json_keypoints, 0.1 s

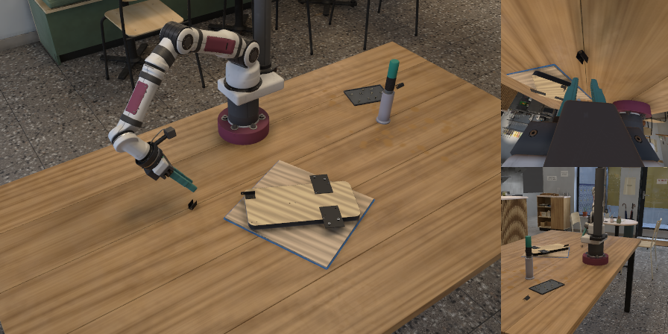R 208 -310 70, 19 59 -79, -98 13 -14, 24. Camera 1183 -754 1045, -63 42 -65, 55 83 0
{"arm": {"points": [185.0, -380.7, 164.8, 229.5, -313.3, 73.4, 186.4, -307.5, 67.2]}}

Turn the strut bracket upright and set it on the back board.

{"arm": {"points": [199.5, -380.0, 174.0, 233.6, -316.2, 75.7, 190.0, -316.6, 70.1]}}
